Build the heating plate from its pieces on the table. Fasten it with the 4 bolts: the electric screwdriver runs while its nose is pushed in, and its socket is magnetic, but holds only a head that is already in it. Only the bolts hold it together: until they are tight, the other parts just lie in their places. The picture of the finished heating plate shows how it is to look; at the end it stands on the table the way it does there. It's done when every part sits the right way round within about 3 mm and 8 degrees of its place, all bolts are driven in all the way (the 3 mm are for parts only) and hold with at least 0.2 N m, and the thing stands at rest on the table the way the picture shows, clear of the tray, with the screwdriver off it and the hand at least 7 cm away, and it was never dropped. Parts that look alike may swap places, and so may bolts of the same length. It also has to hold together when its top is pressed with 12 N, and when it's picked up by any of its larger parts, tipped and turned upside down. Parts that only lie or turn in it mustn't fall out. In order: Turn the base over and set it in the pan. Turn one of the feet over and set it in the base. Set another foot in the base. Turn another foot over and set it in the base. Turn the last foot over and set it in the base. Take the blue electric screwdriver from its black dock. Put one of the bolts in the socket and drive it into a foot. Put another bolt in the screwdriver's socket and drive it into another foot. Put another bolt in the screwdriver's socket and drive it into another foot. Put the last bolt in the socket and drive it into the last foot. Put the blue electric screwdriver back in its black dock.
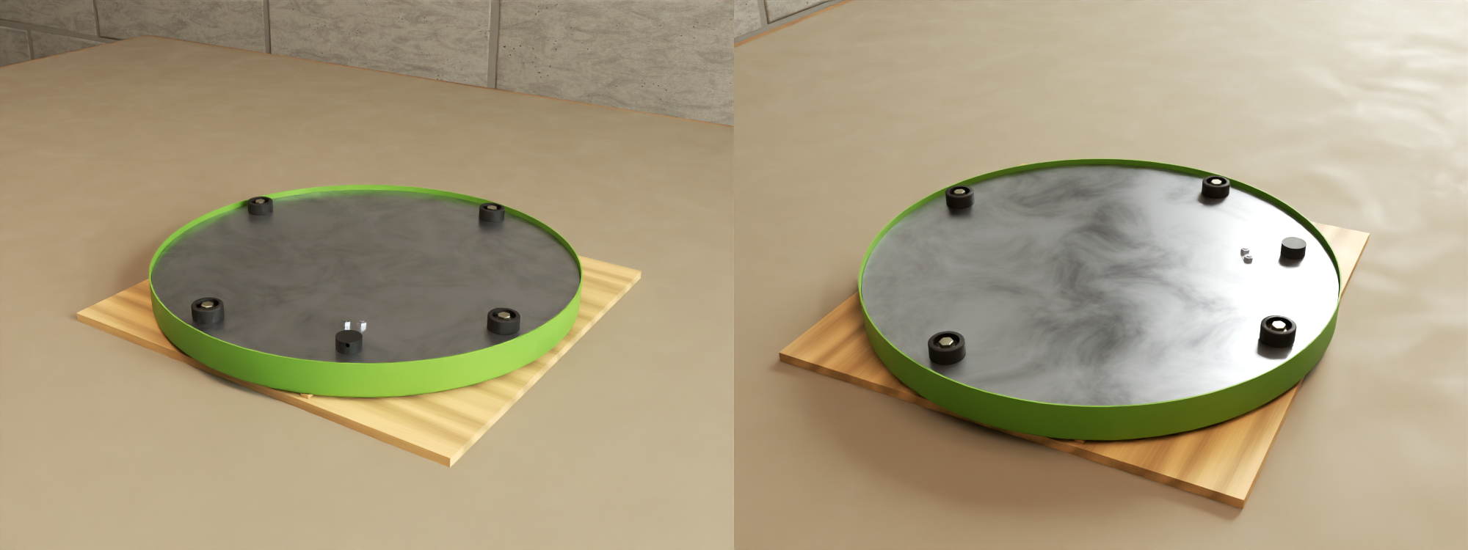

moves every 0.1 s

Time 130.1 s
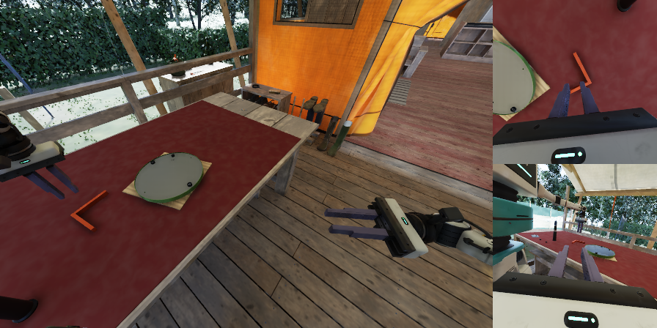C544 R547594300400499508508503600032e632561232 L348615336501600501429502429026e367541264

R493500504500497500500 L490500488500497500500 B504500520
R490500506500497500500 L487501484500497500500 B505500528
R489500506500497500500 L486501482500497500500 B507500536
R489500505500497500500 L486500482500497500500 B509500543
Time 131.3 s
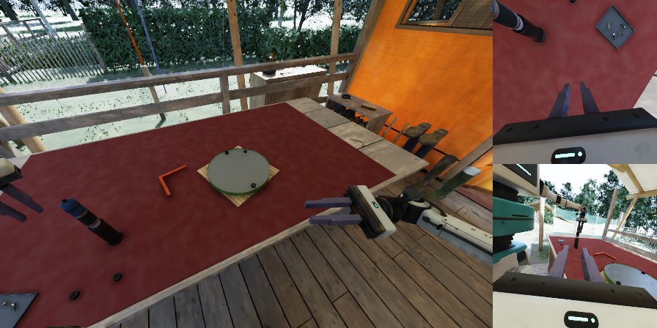C544 R536594305400499496496503600032e626569243 L334615317501600502439502421026e362538247

R497500502500499500500 L496500493 B516501580
R497500501 L497500495499499500500 B516501580
L498500498 B516501580
L500500500500500500500 B515501579
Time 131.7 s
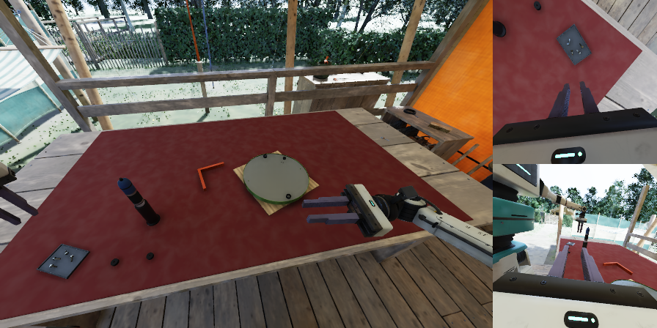C544 R535594306400499495495503600032e624570249 L333615315501600501440502420026e361538243

L501500501 B515501577
R502500499 L502500503 B515501574
R504500499500501500500 L503500506500501500500 B514501570
R505500498500502500500 L505500508500502500500 B513501566
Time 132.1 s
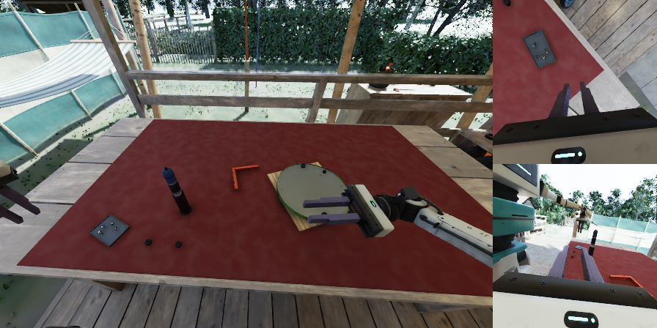C544 R536594305400499495495503600032e625569244 L334615316501600502439502421026e362538247

R505500497500502500500 L506500509500502500500 B512501561
R506500497500502500500 L507500511500502500500 B511500555
R508500497500503500500 L508500513500502500500 B510500549
R509500496500503500500 L510499514500502500500 B509500542
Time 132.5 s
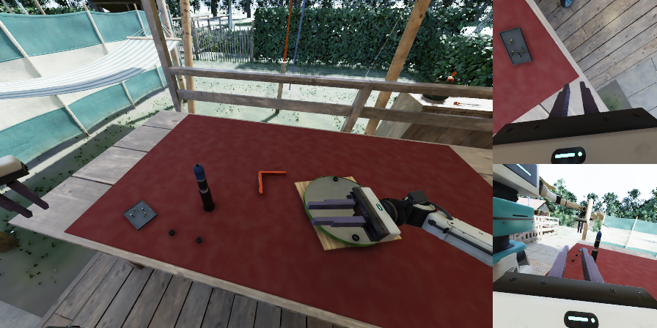C544 R539594304400499499499503600032e627568241 L337615321501600502437502422026e362539251

R508499495500503500500 L511500515500503500500 B507501535
R509499496500503500500 L511500517500503500500 B505500528
R510500495500503500500 L511500517500503500500 B504500520
R511500494500503500500 L513499518500504501500 B503500512
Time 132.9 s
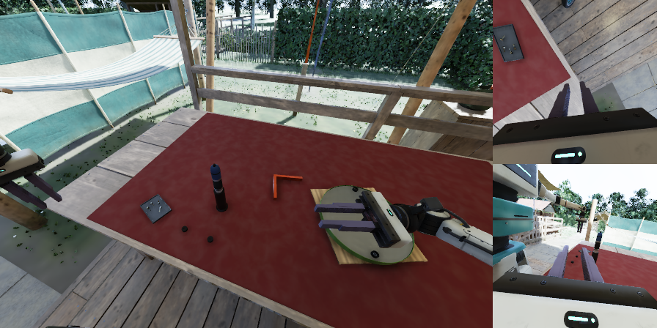C544 R542594303400499503503503600032e630565237 L341615327502600502434502425026e364540257

R511501494500503500500 L514500519500504501500
R510500495500503500500 L513500517500503500500
R508500495500503500500 L511500512500502500500
R504500497 L506500507
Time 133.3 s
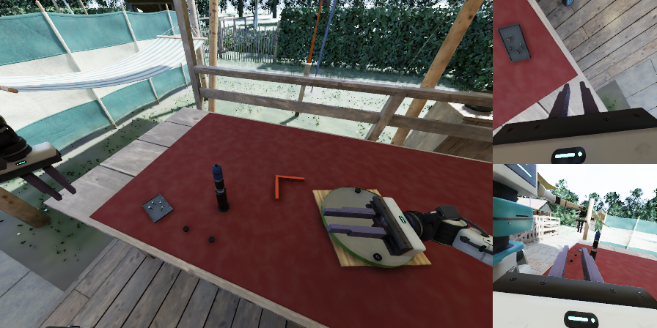C544 R547594300400500508508503600032e631561232 L347615336501600501430502429026e367542263

hold
R501500500 L501500501500501500500
hold
hold
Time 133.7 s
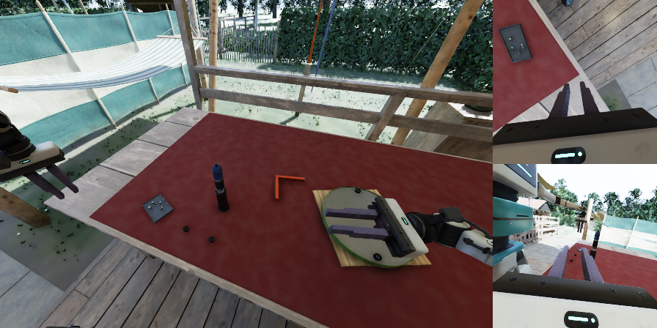C544 R547594300400499508508503600032e632561231 L348615337501600501429502429026e367542264

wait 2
L500500500
hold
L502500500500500500510
L511501497
L522502495
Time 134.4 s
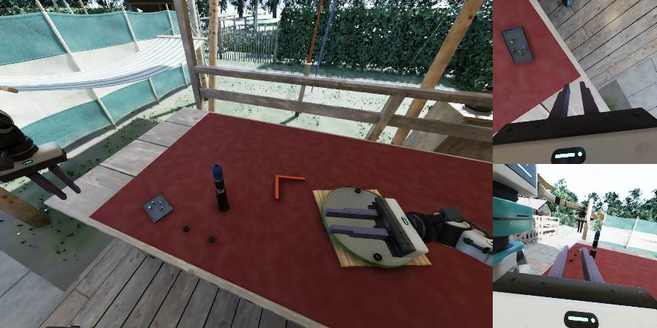C544 R547594300400499508508503600032e632561231 L351615336501600501429502429029e366542263

L535503492500501500500
L544504490
L548504489
L550504489
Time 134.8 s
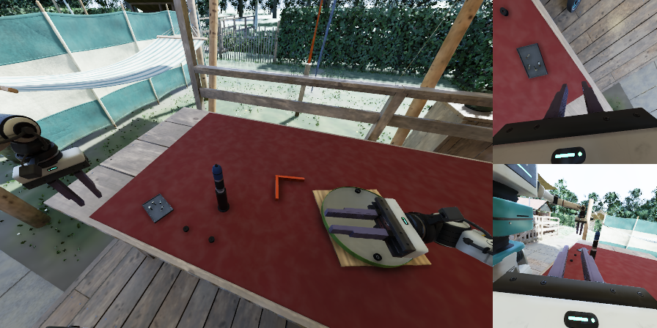C544 R547594300400499508508503600032e632561231 L371617332500600502428501430036e364541258

L549504490500501499500
L549505490
L549505490499501499500
L550504491
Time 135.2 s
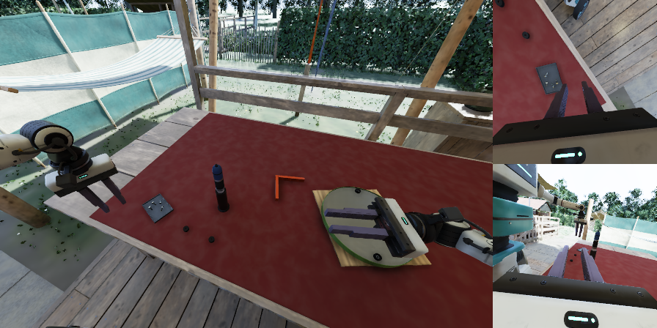C544 R547594300400499508508503600032e632561231 L390619328500600502428501431036e365542258

L549504491
L549505490500501499500
L550505489e508503518
L550505490500501500500
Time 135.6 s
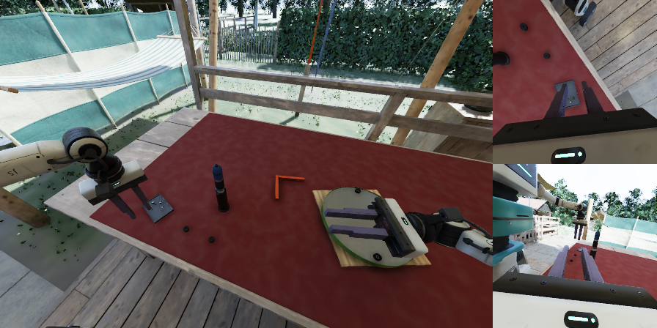C544 R547594300400499508508503600032e632561231 L415621323500600502427502432036e367544265

L549504490
L548505489
L548505490499501499500
L549505490
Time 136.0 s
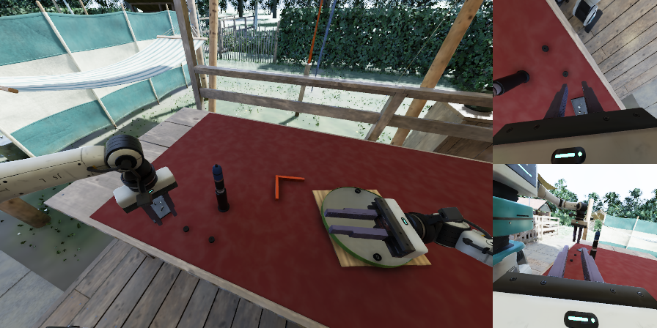C544 R547594300400499508508503600032e632561231 L436623319500600502426501433036e374548276

L549505489500501500500e524508530
L549505490
L549504491500501499500
L546508490
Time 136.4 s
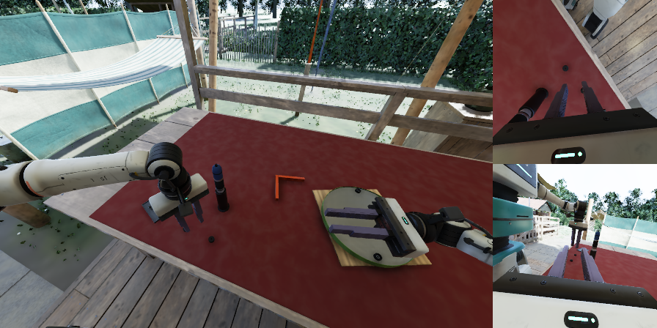C544 R547594300400499508508503600032e632561231 L458625314500600502425501433036e387552290

L537519492
L526528495
L512529497
L503523499
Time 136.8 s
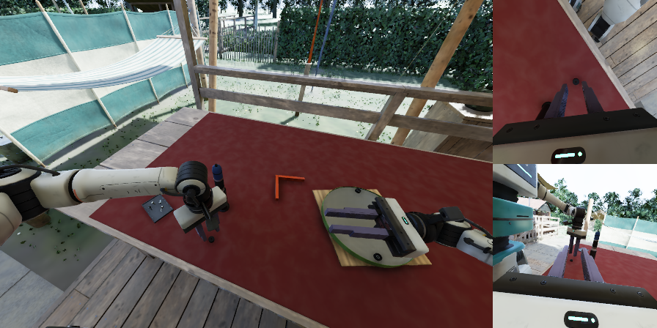C544 R547594300400500508508503600032e632561231 L467636312500600501425501433036e397559295

L500512500501501499500
hold
L500500500500500500500
L500500500
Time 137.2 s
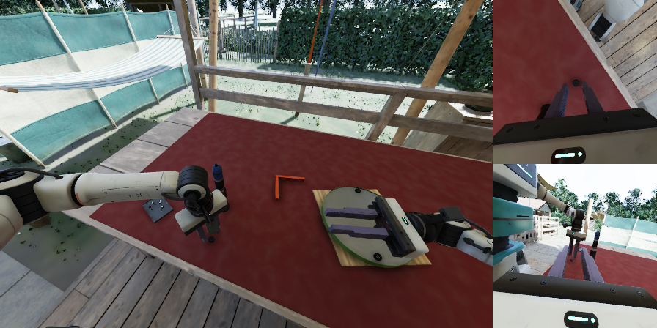C544 R547594300400499508508503600032e632561231 L468638312501600502425502434036e397561295

hold
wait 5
L499503500500500500494
L498510500
L497515500
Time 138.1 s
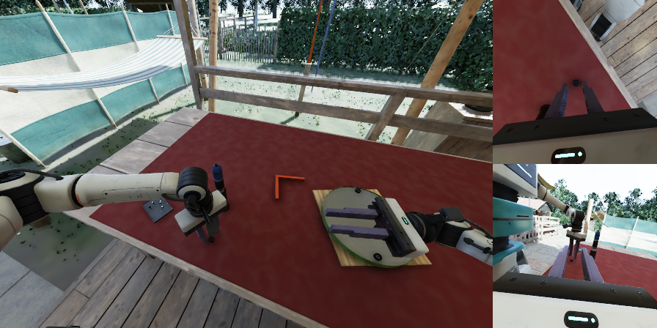C544 R547594300400499508508503600032e632561231 L467640312501600502425502434036e397561295

L498515499500500500504
L499513499
L500510500
L500506500
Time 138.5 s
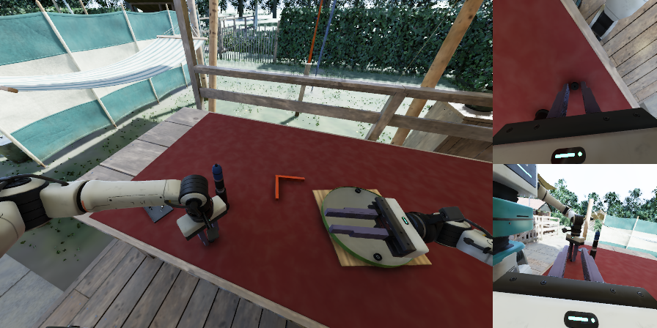C544 R547594300400499508508503600032e632561231 L467646312501600502425502434030e397564294

L500503500
hold
hold
L500500500500500500484
hold
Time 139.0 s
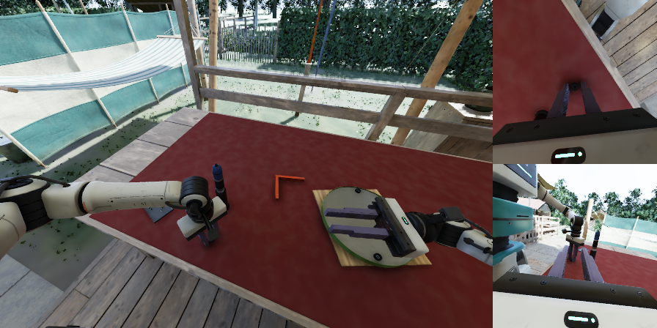C544 R547594300400499508508503600032e632561231 L467647312501600502425502434030e397564294

hold
hold
hold
hold
L500500500500500500494
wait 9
R500500500500500500503 L500499500
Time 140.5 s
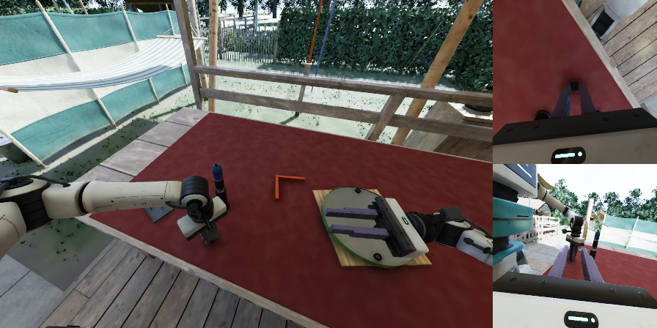C544 R547594300400499508508503600032e632561231 L467647312501600502425502434019e397564294

R495501501 L500492500
R488501501 L500482499500500499500
R479502502 L503474498496497493500
R471503503500500500495 L506468498492494485500
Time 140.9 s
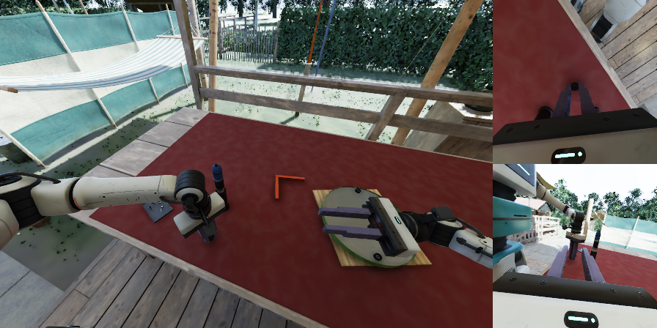C544 R542594300400499508508503600035e631563232 L467640311505600500426504433019e394561293

R465503503 L508469497488491478500
R463503503 L511474495485489473500
R462503504500500500505 L512477496484487471500
R462503504 L511476497485487471500
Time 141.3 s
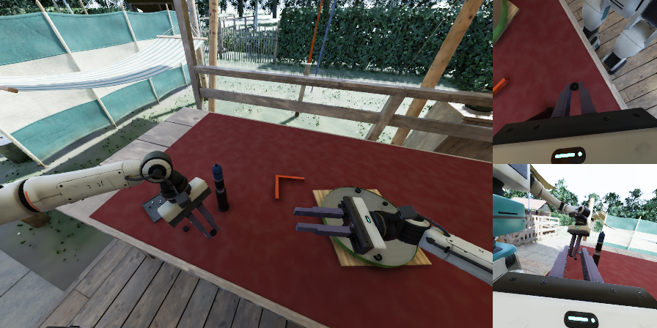C544 R526596302400499508508503600030e627570237 L472628309543589484442514420019e381559282

R462504503e490513514 L510475498485487471500
R463505503 L510474499485488471500
R463504504 L510473499484488470500
R463504504 L509472499484487470500
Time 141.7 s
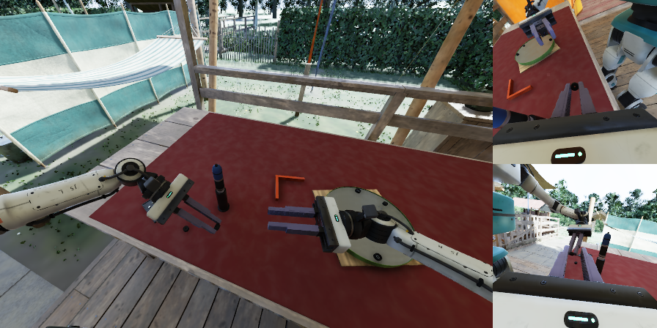C544 R509597303400499508508503600030e622577244 L477617307580556478465514407019e374562270

R466503503 L508472500485487471500
R470502503 L508472501485488471500
R476501503 L511475500486489474500e501516487
R482500502 L515479499488491478500
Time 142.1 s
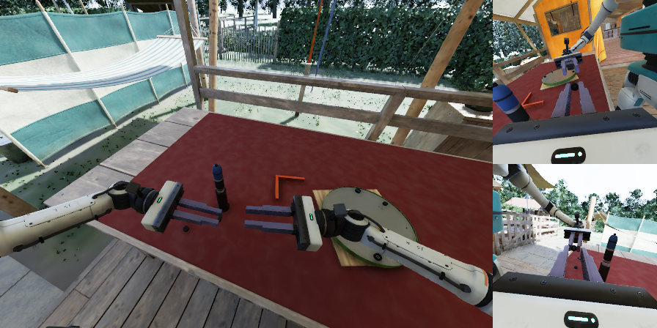C544 R495598305400499508508503600030e615582250 L482604308598514488487503401019e373568262

R487500501 L518487499493495486500
R490500501 L518495499
R493500501 L514499498
R495500501 L509499498
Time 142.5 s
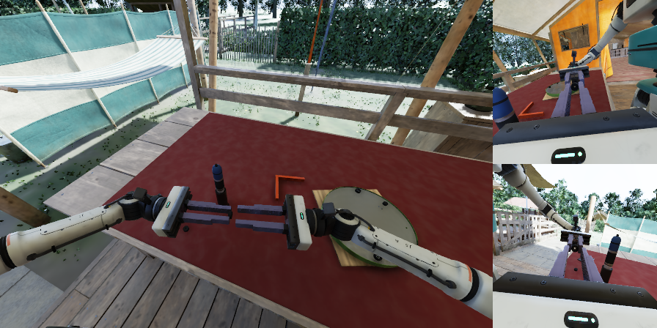C544 R491598305400499508508503600030e613584252 L489601307600501492492498400019e375573262

R495499500 L506499499
R496500500500500500484 L506500499
R498500500
R499500500 L502500499
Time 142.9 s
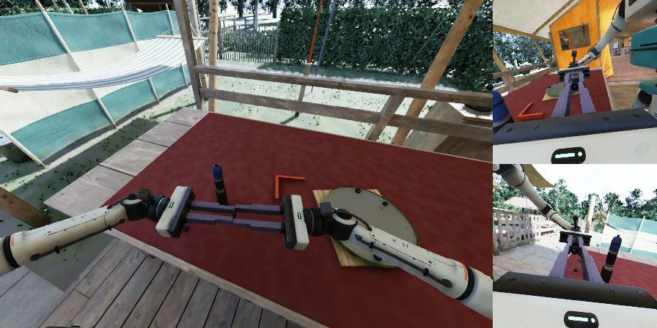C544 R489598305400499508508503600030e612584253 L491601307600501492492498400019e376574263

hold
R498500500
hold
R498500500500500500494
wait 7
L502499498500500500514
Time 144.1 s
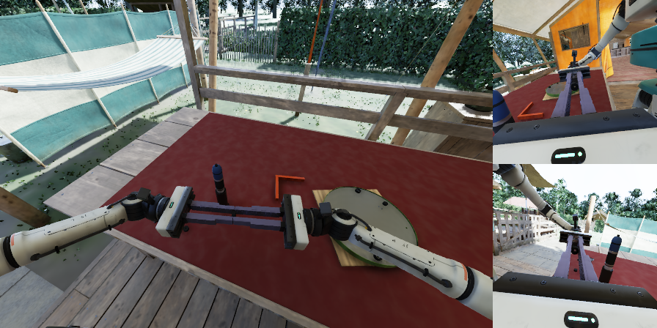C544 R489598306400499508508503600019e612584253 L491601307600501492492498400019e376574263

L502499498500500500513
hold
hold
R502500498 L498500500
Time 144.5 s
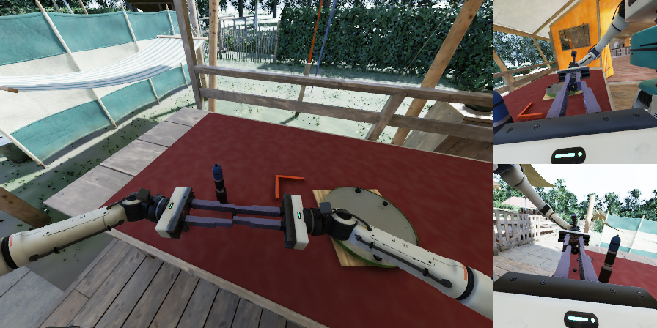C544 R489598306400499509509503600019e612584253 L491601307600501493493498400032e376574262

R512500497 L489501501
R526501499500500497500e516484492 L478505503501501506504
R539504500499500492500 L472513506502501519500
R547508502498501488500 L470519507504502530500
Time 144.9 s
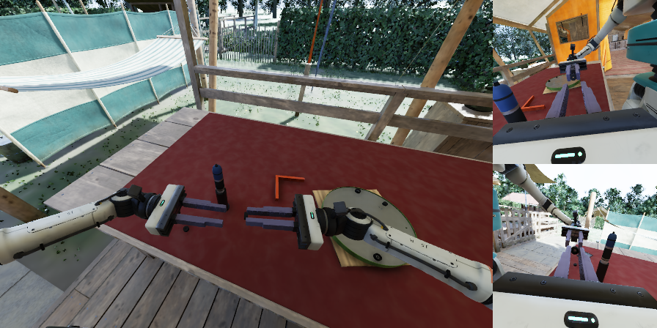C544 R500599305401505509509503600019e619578249 L483604308599514492492498400033e372567261

R551511503497501485500 L470522508505502535500
R552511504497501484500 L470523509505502536500
R553511504497501483500 L469523509505501536500
R553511504497501483500 L468522509505501537500
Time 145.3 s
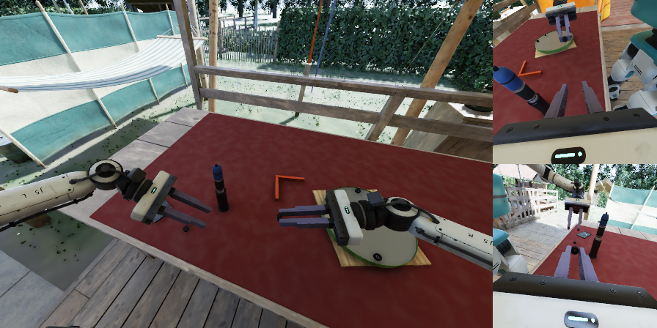C544 R519604307404526510512504599019e629562243 L470613312581558492489501401036e369554264

R553511504497501483500 L466521510505502537500
R553512504497501484500 L466521511505502537500
R553511504497501484500 L465521511505501537500e518497531
R554511504497501483500 L467523511505501535500
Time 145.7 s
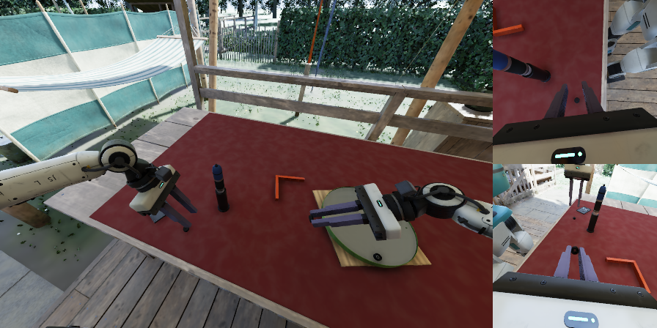C544 R546610309415552510515505599019e633553238 L452623317531595498486502401036e374552274

R554510504497501483500 L472530509504501529500
R554510504497501483500e502487498 L480535506503501521500
R554510505497501483500 L490532502501501511500
R554511504497501483500 L498522500
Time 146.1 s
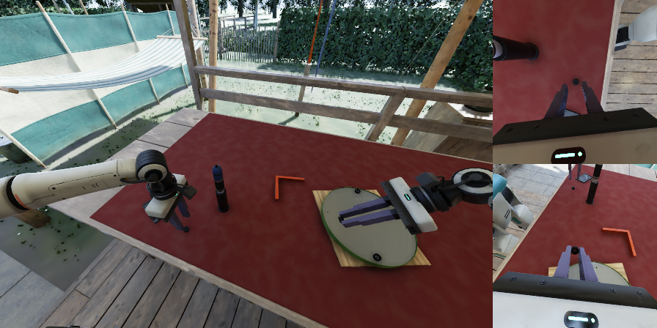C544 R571616311432573509519506598019e634548236 L443636320500600502485502401036e381556283

R554510504497501483500 L500511499
R555508504497501483500
R555509505497501482500
R554509505497501482500
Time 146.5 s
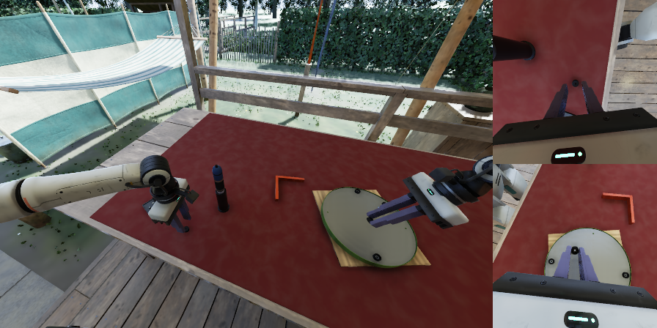C544 R592619312450586507522505598019e634547237 L443639320499600502484502401036e382557283

R555509505497501483500
R556508505498501483500
R556508504498501483500
R555509504497501483500
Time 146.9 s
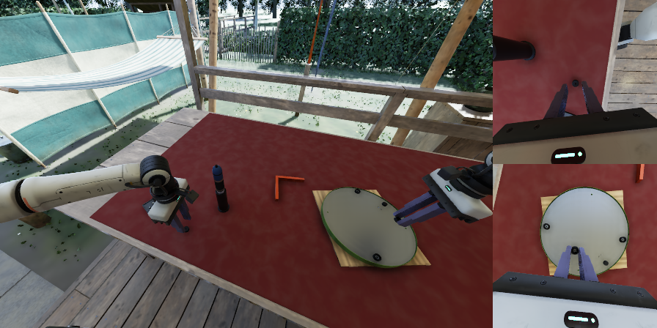C544 R621624315477597503525503597019e633547241 L443639320499600502484502401036e382557283

R554509504497501482500e497498513
R547513504498501484500
R530522503499500490500
R513529501
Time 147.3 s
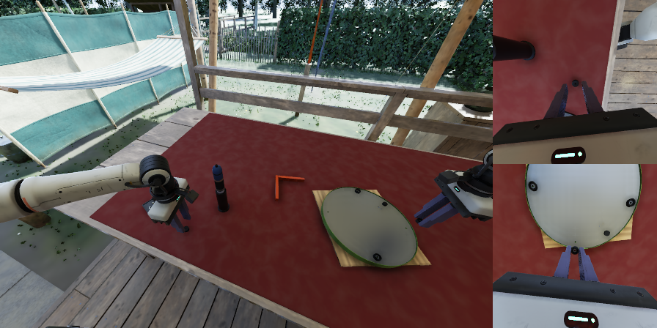C544 R641630316498600499527502596019e631547246 L443639320499600502484502401036e382557283

R504525501500500498500
R500516500
R499508500
hold
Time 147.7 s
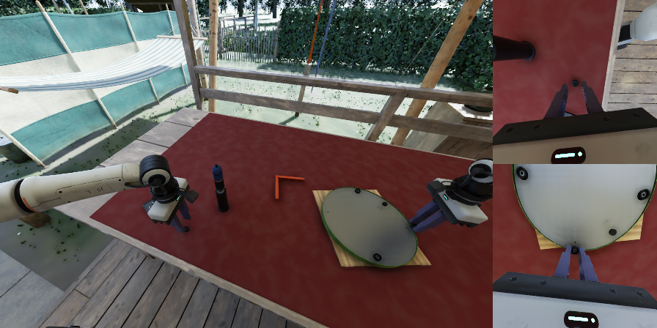C544 R642638316500600499527501596019e631550247 L443639320499600502484502401036e382557283

hold
hold
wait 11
R498501500 L499504500500500500494
R494502500 L498512500
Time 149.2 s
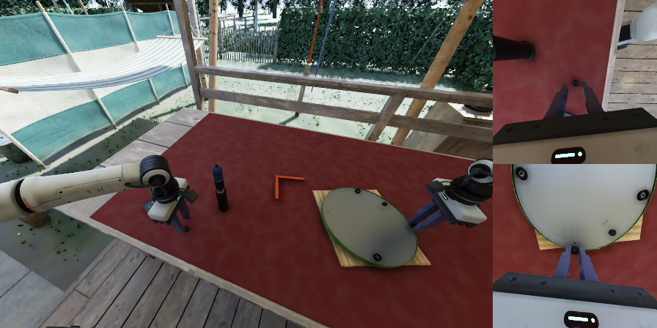C544 R641638316499600499527501596019e630550247 L443639320499600502484502401036e381557283

R491504500 L498516500
R491505501 L499515499500500500504
R494505501 L499512499
R497505500 L500509500
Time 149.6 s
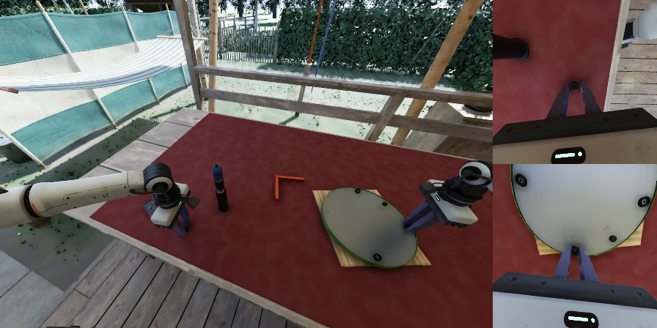C544 R638640316499600499527501596019e630551248 L442645320499600502484502401030e382559282

R499504500 L500506500
hold
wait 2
R500501500500500500514 L500500500500500500484
R500501500500500500507
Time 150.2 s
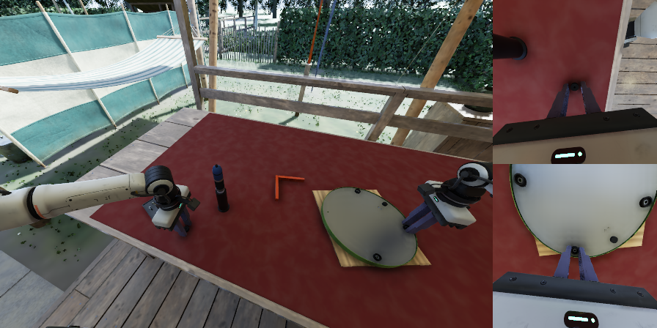C544 R638641316499600499527501596019e630551248 L442647320499600502484502401030e382560282

hold
hold
hold
hold
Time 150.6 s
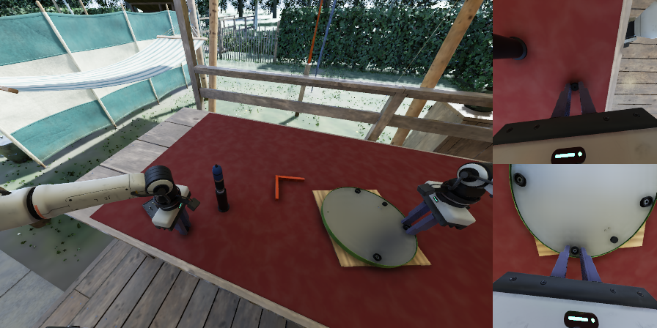C544 R638641316499600499527501596026e630551248 L442647320499600502484502401019e382560282

hold
L500500500500500500494
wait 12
R500499500 L501499500
R500490500 L500495500
R498479500501500501504 L500490500
R485474499501499505500 L501484500500500499500
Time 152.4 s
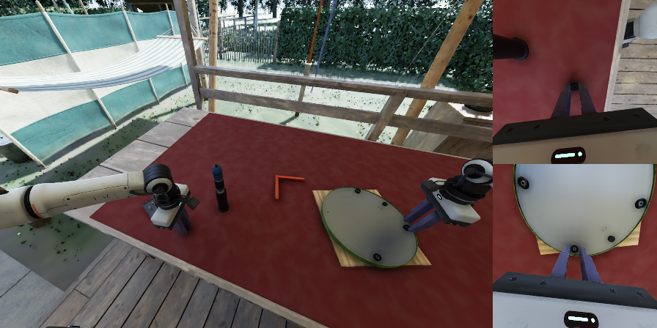C544 R637638316499600499527501596026e631549246 L442646320499600502484502401019e382559282

R468474498501499510500 L502479499500499497500
R455480497502499514500 L508477497499499491500
R447487496503499516500 L515478496497499484500
R444490496503499518500 L519481495497499479500
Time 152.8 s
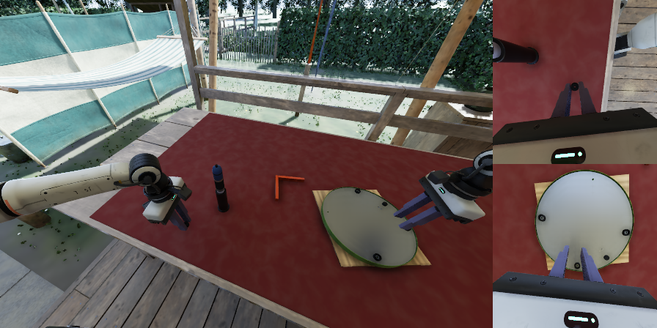C544 R619627315480598503525502597030e633547241 L446636319513599500486502401019e378556279

R443491497503499519500 L520483493497499477500
R444491496502498518500 L521483493497500477500
R444490496503498518500 L522483494496499477500
R444489496503499519500 L521483495496499477500
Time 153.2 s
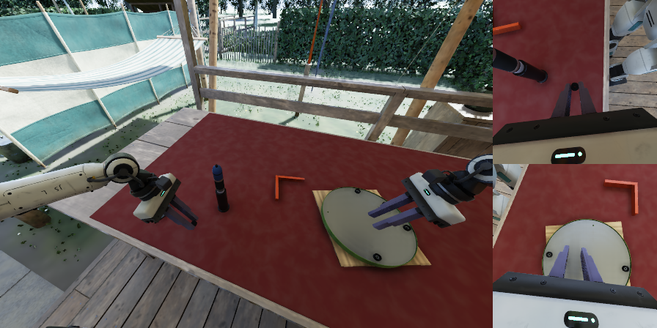C544 R593622313455589506522504598030e633548238 L456628315546589496488502401019e372554270

R444489495503499519500e501500496 L520482495497499477500
R443489495503499518500 L520481494497499477500
R444489495503499518500 L520481494497499476500
R445489495503498519500 L519480495497499476500
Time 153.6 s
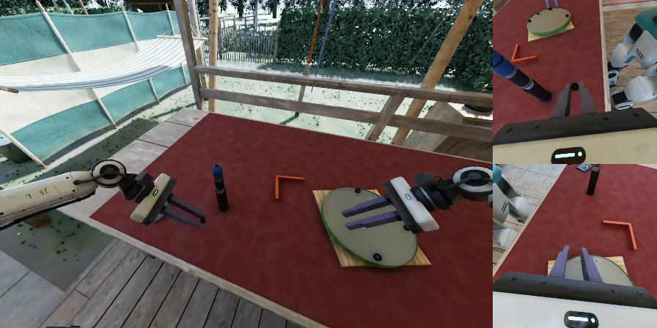C544 R568617311432573509519506598030e634548237 L465620313574567493489501401019e369555264

R445488496503498519500 L519480495497499477500
R445488496503499518500 L519480494497499477500
R446488496503499518500 L518479494496499477500e502511497
R446487495503499518500 L517479495496499477500
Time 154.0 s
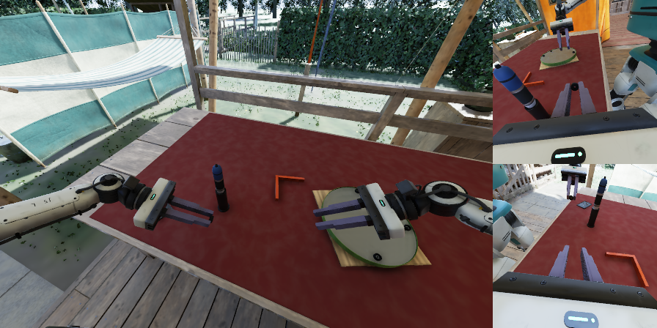C544 R544611309414551510515506599030e632554239 L474611310593536491491499400019e369560262

R447487496503499518500 L517479495497499477500
R448487496503499518500e490522512 L518481495497499479500
R448487495503499518500 L518484496498499482500
R448487495504499518500 L517490496499499488500
